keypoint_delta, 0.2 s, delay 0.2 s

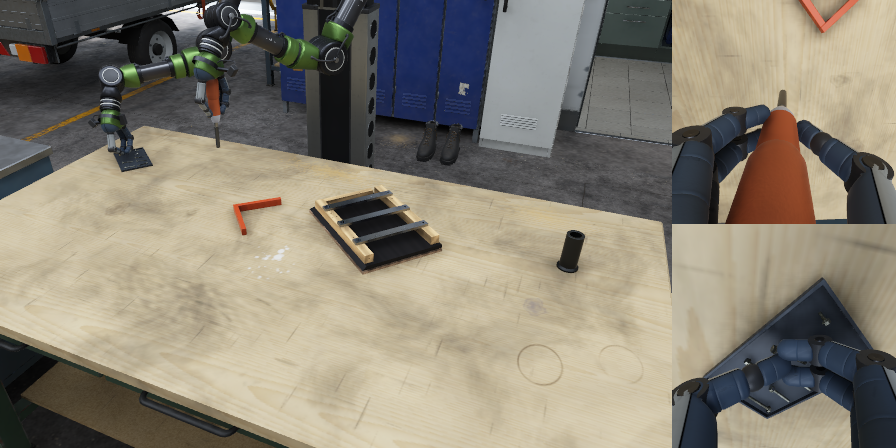R -688 748 1621, 14 99 -5, 14 3 99, 0, tips 0 -4 128, 12 4 130, -12 5 130. L -330 518 1407, -1 100 -2, -49 -3 -87, 19, tips 0 17 145, 12 -20 146, -12 -20 147. Base. Camera 764, 0 53 85, 100 0 0

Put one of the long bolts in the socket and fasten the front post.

R514470498500500500500500500t500501499i500499499m500498499 L500499500507501513493500488t500480491i500519492m500520492 B500500500
